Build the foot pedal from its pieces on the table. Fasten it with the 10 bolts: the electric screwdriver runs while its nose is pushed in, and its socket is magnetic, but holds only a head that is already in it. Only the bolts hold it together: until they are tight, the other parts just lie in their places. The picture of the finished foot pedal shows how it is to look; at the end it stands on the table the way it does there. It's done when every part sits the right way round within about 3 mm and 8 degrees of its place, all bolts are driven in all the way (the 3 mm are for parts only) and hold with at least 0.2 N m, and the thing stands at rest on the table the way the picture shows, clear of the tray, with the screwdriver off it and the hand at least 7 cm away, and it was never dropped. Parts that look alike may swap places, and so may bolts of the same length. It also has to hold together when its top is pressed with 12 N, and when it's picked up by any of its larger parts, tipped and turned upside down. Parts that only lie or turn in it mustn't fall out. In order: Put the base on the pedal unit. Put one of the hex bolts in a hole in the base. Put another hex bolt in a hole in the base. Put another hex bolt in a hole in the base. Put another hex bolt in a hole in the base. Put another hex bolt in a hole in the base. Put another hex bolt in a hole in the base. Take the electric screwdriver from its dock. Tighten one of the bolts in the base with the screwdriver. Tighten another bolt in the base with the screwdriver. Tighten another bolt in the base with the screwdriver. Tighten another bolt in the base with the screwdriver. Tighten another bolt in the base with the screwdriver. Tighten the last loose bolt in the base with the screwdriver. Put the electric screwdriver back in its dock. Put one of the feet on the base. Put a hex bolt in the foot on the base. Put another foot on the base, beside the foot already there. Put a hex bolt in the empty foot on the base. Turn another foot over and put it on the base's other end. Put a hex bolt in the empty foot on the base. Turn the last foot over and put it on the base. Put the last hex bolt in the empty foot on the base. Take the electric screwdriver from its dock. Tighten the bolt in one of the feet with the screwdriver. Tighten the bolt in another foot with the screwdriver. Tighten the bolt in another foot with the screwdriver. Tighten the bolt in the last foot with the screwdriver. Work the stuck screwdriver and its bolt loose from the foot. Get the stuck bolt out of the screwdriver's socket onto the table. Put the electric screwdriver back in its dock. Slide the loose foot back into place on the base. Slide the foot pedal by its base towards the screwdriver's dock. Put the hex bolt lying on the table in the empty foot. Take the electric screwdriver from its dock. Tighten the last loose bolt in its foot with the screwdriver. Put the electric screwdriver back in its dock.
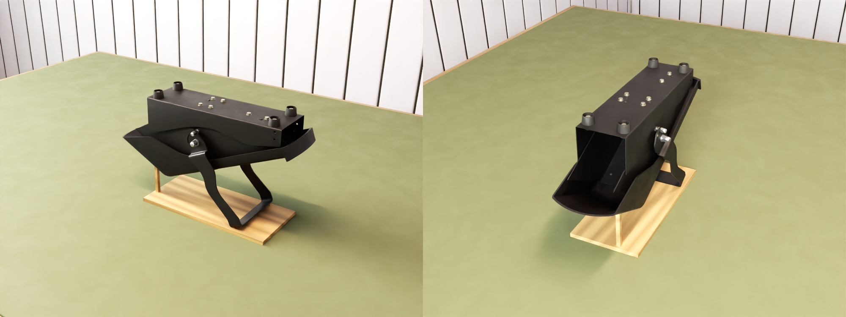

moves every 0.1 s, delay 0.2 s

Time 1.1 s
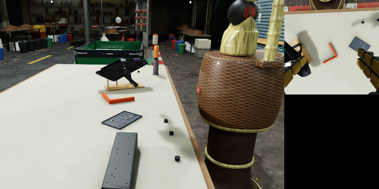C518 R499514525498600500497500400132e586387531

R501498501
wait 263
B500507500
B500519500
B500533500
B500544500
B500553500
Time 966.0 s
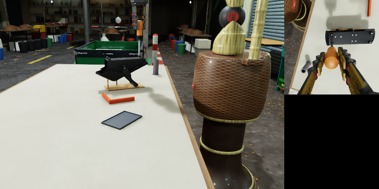C518 R498512604499600501407500463036e585393578

hold
hold
hold
Re499506500
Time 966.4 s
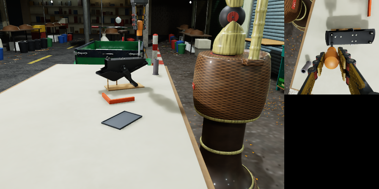C518 R498512604500600501407500463036e585393578

hold
hold
hold
hold
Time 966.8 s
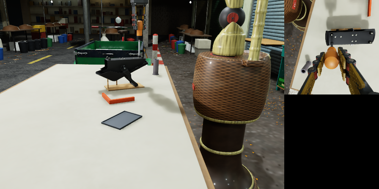C518 R498512604500600501407500463036e585394578

hold
hold
hold
hold
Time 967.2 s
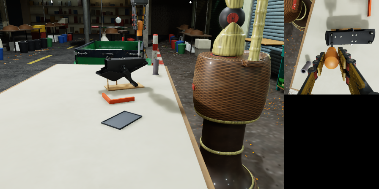C518 R498512604499600501407500463036e585394578

hold
hold
hold
hold
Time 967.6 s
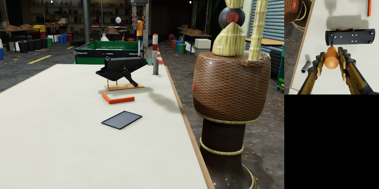C518 R498512604499600501407500463036e585394578

hold
hold
hold
hold
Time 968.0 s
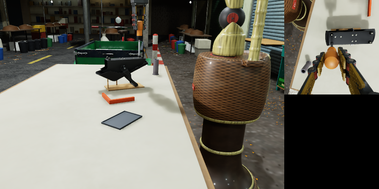C518 R498512604499600501407500463036e585394578

hold
hold
hold
hold
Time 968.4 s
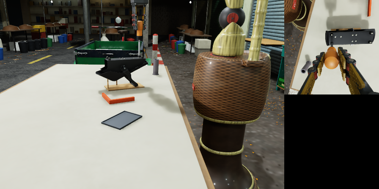C518 R498512604499600501407500463036e585394578

hold
hold
hold
hold
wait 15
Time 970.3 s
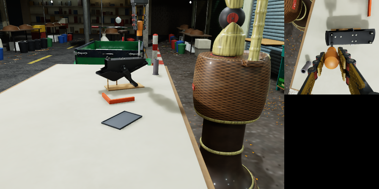C518 R498512604499600501407500463036e585394578

hold
R502502500
hold
R502503500
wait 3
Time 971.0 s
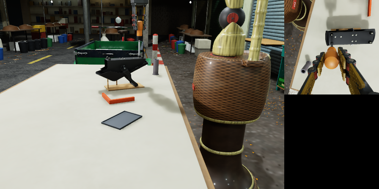C518 R498512604499600501407500463036e585394578

R502502500
R502503500
hold
hold
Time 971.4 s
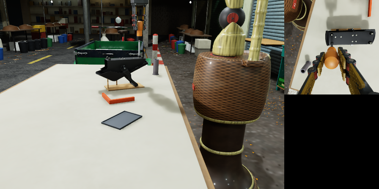C518 R498512604499600501408500462036e585394578

hold
hold
hold
hold
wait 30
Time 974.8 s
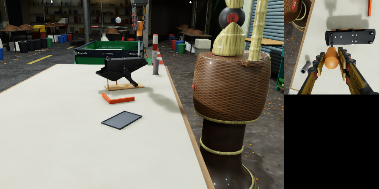C518 R498513604500600501407500463036e585394578

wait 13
R502500500
R503494500
R503490500
R503490499
R502487497
R503489494
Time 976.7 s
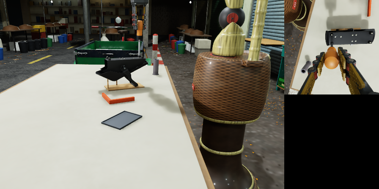C518 R498512604499600501407500463036e586394577

R506491488
R509493481
R510495477
R509498479
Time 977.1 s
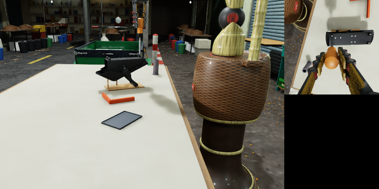C518 R499508601500600501407500463036e588393576

R506500486
R503500494
hold
hold
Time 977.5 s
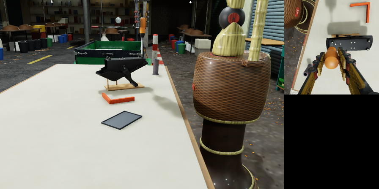C518 R503508593500600502407500463036e592392574

hold
hold
hold
hold
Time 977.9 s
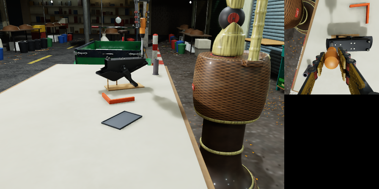C518 R502508593500600501407500463036e592392574

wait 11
R501499501
R501500501
R500501500
R501501500
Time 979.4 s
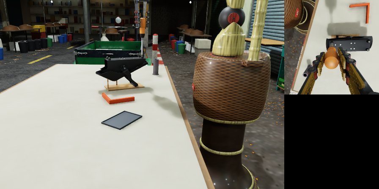C518 R502508593500600501407500463036e592392574

hold
R502499501
R501499501
R501500501
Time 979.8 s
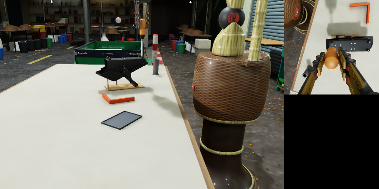C518 R502509593500600501407500463036e592392574

hold
R501499500
hold
hold
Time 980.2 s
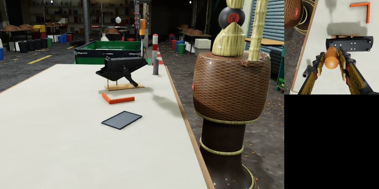C518 R502510593500600501407500463036e591393574

hold
hold
hold
hold
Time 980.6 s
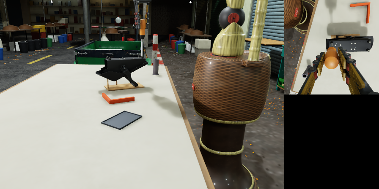C518 R502510593500600501407500463036e591393574

hold
hold
R502499499
R503500499
hold
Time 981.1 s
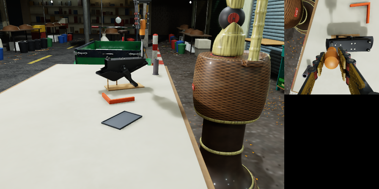C518 R502510593500600501407500463036e591393574

R501500500
hold
hold
R501499500
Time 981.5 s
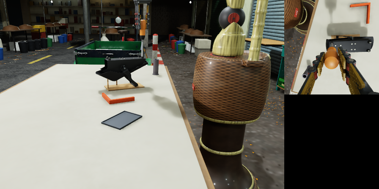C518 R503510593500600501407500463036e591393574

hold
R502499500500500501500
hold
R502498500
R502498501
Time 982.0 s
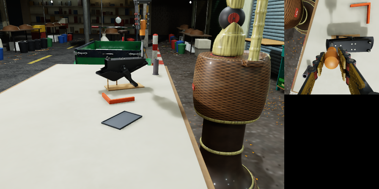C518 R503510593500600502407500463036e591393574

R502499501
R502499502
R501499502
hold
